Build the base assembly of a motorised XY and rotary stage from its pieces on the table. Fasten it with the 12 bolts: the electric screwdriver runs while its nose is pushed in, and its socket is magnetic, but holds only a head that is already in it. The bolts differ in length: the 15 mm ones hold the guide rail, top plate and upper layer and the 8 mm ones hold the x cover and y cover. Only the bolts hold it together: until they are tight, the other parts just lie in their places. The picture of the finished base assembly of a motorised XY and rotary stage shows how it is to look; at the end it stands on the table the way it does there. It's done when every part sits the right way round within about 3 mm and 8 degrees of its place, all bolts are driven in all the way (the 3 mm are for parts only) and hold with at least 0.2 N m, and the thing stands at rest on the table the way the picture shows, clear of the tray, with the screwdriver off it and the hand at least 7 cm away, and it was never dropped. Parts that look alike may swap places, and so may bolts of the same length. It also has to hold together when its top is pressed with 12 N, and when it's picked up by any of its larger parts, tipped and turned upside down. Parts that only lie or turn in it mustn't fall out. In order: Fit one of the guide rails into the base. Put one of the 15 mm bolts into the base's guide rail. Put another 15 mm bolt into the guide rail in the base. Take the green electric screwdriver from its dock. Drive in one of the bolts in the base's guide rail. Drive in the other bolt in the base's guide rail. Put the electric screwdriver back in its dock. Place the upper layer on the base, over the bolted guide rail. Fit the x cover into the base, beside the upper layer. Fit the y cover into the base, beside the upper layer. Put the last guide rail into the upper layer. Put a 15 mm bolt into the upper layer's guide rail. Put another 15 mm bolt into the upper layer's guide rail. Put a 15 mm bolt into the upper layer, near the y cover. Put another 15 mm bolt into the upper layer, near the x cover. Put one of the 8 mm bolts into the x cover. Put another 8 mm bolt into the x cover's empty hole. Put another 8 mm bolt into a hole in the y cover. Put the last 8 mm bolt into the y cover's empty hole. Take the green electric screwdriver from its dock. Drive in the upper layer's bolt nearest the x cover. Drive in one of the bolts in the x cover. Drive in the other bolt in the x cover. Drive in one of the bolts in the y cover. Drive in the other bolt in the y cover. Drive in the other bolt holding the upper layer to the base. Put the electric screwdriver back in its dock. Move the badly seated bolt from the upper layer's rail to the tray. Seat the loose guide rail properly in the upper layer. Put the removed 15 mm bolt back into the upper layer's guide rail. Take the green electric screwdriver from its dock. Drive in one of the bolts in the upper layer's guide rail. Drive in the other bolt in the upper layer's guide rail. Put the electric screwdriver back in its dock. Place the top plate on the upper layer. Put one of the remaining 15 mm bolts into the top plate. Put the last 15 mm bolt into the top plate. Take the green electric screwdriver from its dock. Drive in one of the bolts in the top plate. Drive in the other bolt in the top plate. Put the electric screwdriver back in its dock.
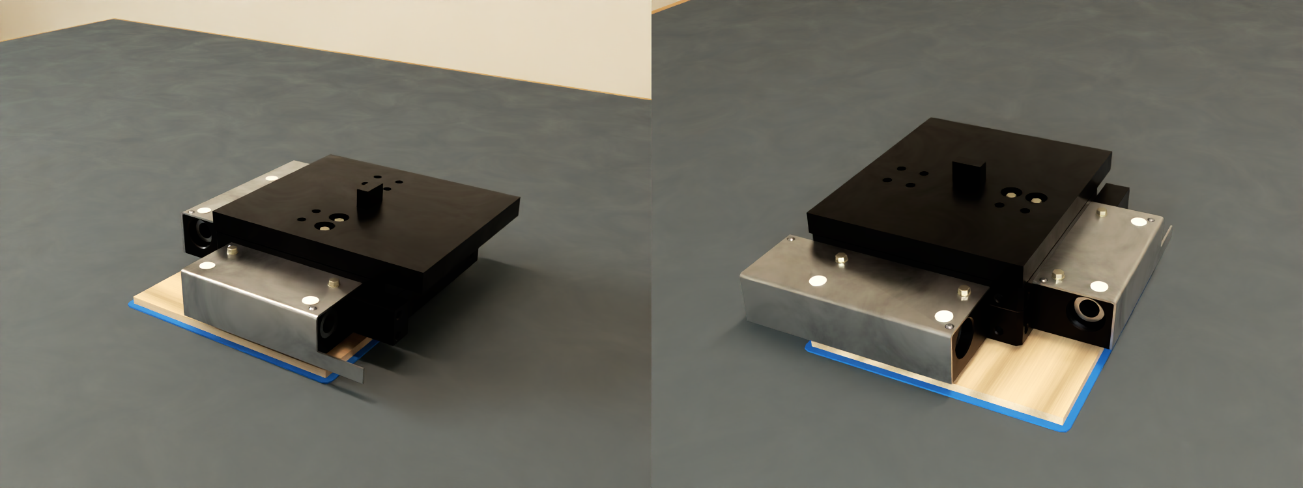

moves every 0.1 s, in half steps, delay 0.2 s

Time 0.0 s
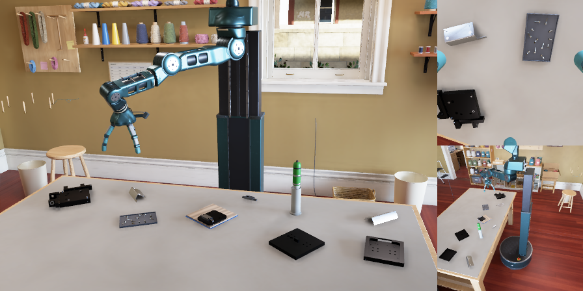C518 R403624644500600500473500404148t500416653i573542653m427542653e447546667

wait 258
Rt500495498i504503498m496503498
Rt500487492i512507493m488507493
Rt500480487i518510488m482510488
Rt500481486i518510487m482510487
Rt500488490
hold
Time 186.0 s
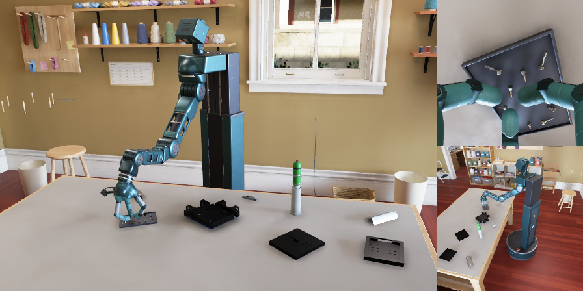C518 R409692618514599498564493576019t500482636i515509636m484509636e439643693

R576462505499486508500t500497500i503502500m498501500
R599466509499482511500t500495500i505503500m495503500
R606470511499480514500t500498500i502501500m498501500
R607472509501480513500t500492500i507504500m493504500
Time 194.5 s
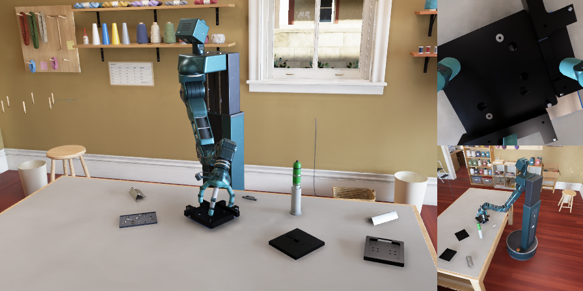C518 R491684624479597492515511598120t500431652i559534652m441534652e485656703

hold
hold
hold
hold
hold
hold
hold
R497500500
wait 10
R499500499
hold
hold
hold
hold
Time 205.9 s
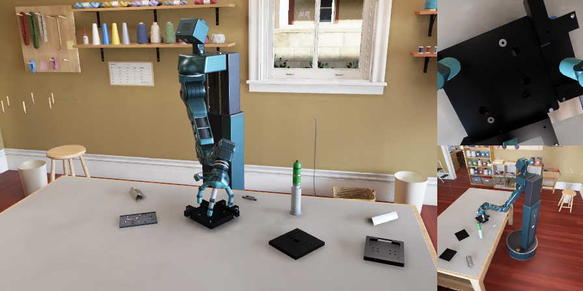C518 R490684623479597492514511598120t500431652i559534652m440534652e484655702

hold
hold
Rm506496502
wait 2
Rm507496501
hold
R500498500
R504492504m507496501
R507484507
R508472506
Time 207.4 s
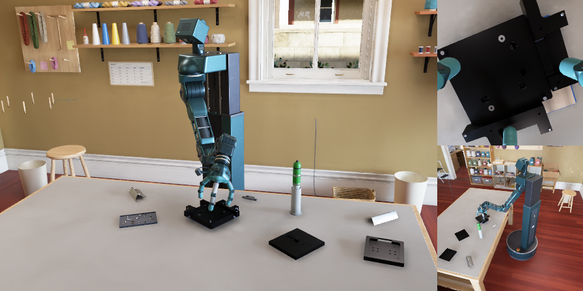C518 R491678625479597492515511598116t500431652i559534652m446531653e485654702

hold
hold
Rm498501500
hold
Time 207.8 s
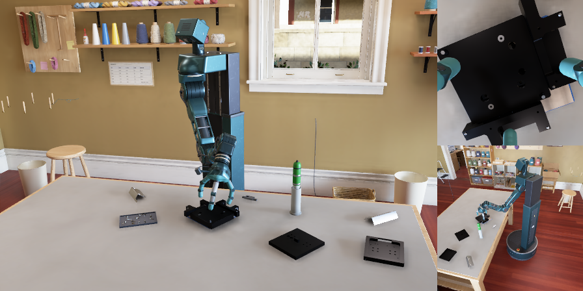C518 R491678625479597492515511598119t500431652i559534652m442534653e486654701

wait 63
R494494500500502500500t500504500i497498500m503498500
R484482500501510499500t500508501i491495501m508495501
R464476502500522497500t500515501i481489501m518490501
R433480506500540494500t500524499i470483498m529483498
R405488507502554493500t500523497i473484495m527484495
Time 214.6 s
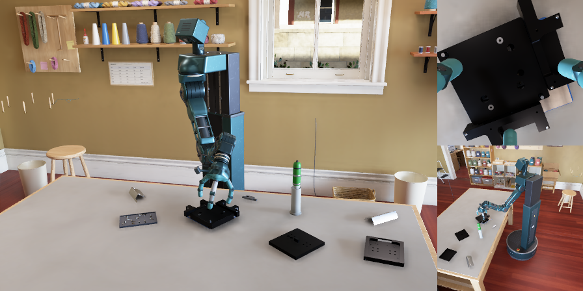C518 R490676625479597493517511598113t500435653i556532653m444532653e485653701

R391488506503564492500t500526494i471483490m529483490
R389492507503564492500t500519495
R391498506503564492500t500520491i482490489m518489491
R389506507503564492500t500513491i487493480m512493483
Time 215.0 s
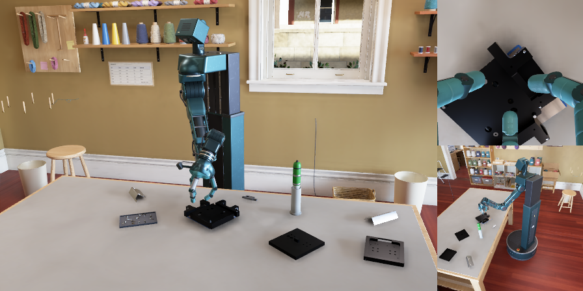C518 R473673626483598501550508586044t500464650i523513648m476514649e479651696

R392512508503564492500t500517480i487492477m513492476
R392522508502564493500t500513481i492495485m509495482
R393530506502562493500t500508488i493496492m506496492
R393536506502560493500t500502498i493496495
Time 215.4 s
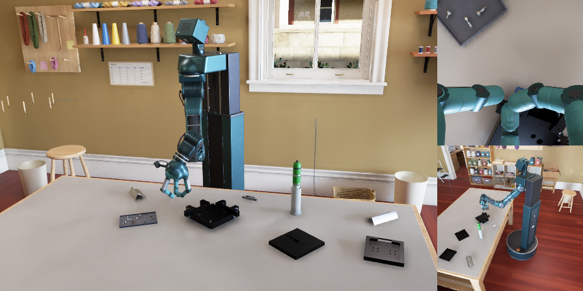C518 R450674628492599509584502555003t500487637i507504631m493504632e468647691

R395538508503560492500t500501500
R400540508502556493500t500495505i507504507m493504507
R412542506500550494500t500492506i509505507m491505507
R433544503502538496500t500492506i509505507
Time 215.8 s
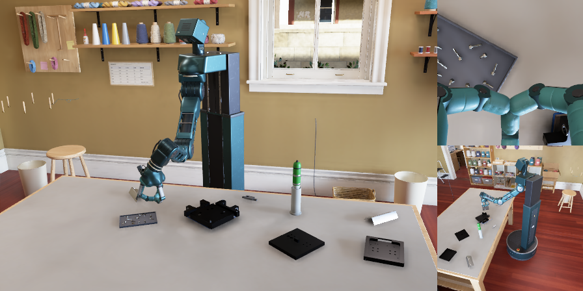C518 R429681630503599512599496514000t500491629i507504629m493504629e455642687

R462540502501522499500
R486532502500510500500
R497518500
hold
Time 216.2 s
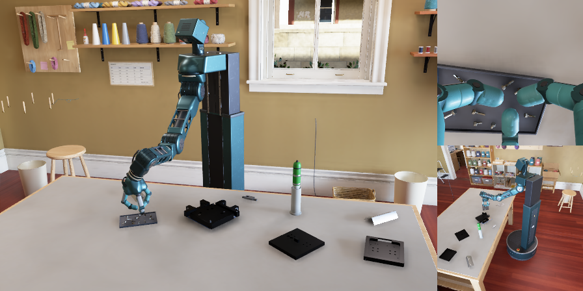C518 R415690631510599512599492486018t500483636i515509636m485509636e446635684

hold
hold
hold
hold
hold
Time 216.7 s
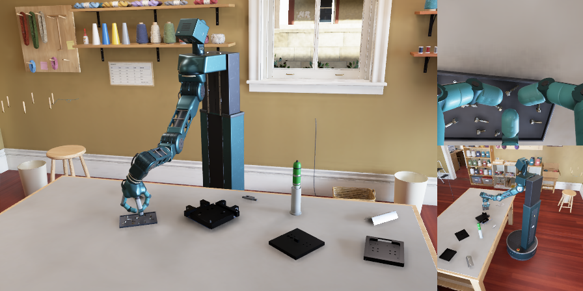C518 R414692631510599511599492485020t500482636i516509636m484509636e445635684

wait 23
Rt500501500
R500502500t500505500i496498500m504498500
R500506500
R500510500t500500499i499499500m501500500
R500514500t500502499i497498498m503498498
R500514500t500503498i496497497m504498497
R500512500
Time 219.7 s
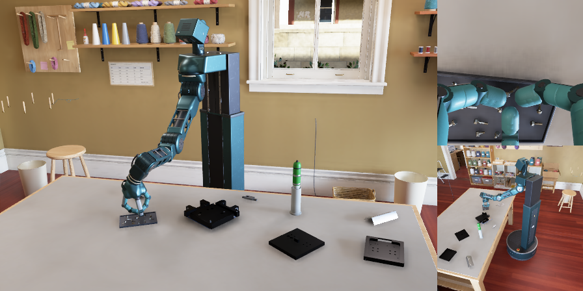C518 R414693631510599511599492485013t500486636i513507637m487508636e445635684

R500508500t500502499
Rt500498502i502501503m499501503
Rt500498502i502501503m498501503
Ri502501502
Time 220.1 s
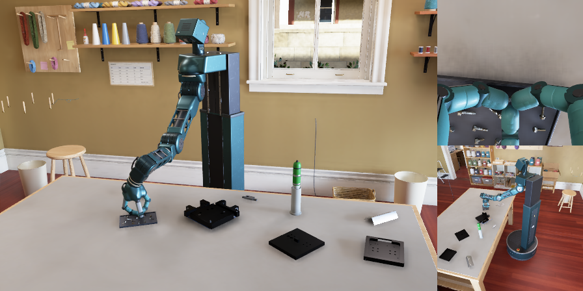C518 R414696631510599512599492485005t500489634i509505634m490506634e445635684

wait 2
R500502500
R500504500
R500504500
R500504500
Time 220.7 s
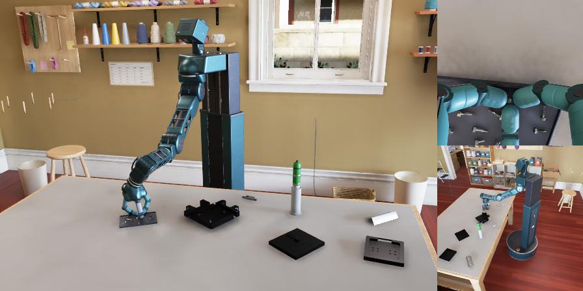C518 R414696631510599512599492485009t500487636i511506636m489507636e445635684

hold
R500506500t500502500i499499501m502499500
Rt500505500i497498501m504498500
Rm504498500
R500504503t500502500i497498501m504498500
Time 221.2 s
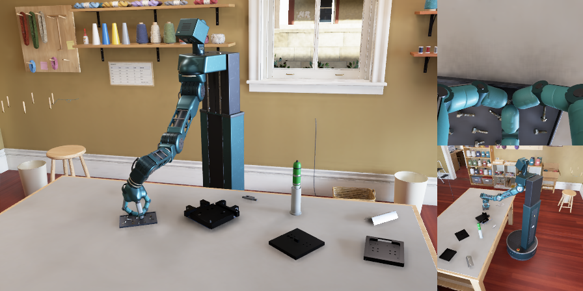C518 R414696630509599511599492485007t500488636i510506635m490506636e445634684

Rt500499500i497498502m499500500
Ri497498501
Rt500502499i501500501m502499499
R500506500t500504498i499499499m506497497
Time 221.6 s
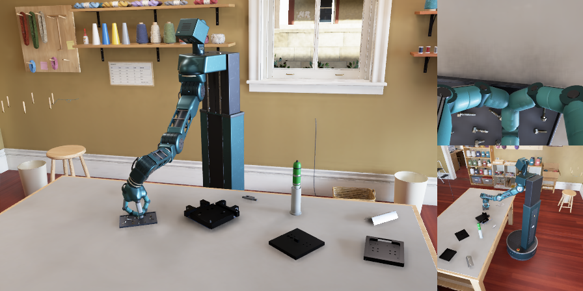C518 R414696631509599511599492485002t500489637i506503635m491505637e445635684

R500506500t500505497i498499498m506496496
Ri498499499
hold
hold
hold
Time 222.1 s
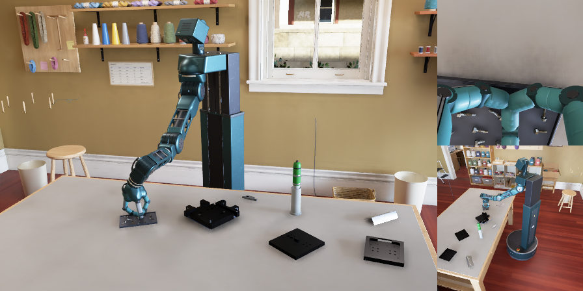C518 R414696630509599511599492485001t500490636i506503634m491505637e445635684

hold
R501500501
R501494501
R500490500
R500488500t500503498
R499490501
hold
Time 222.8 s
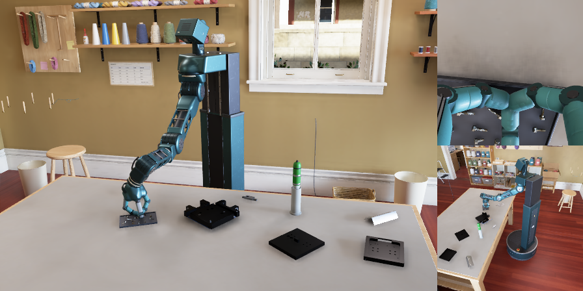C518 R414695631510599511599492485000t500491636i506503635m492505637e445635684

hold
hold
Ri497498498
hold
hold
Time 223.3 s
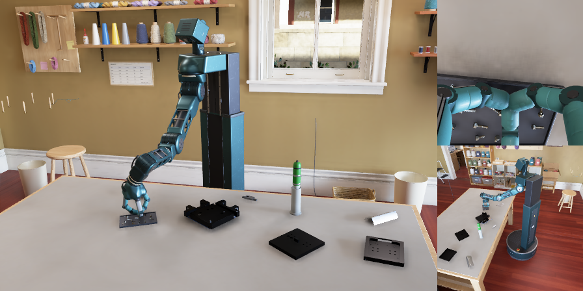C518 R414694631510599511599492485000t500491636i506503635m492505637e445635685

R501498499
R504490499496498504500m505498497
R510482502491496508500
R521484506484496512500
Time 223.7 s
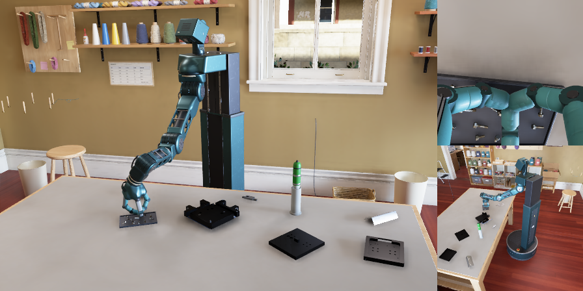C518 R414694631510599511599492485000t500491636i506503635m492505637e445635684

R531488508476494516500
R536494511472492520500
R538496509472492522500
R535500509475492520500
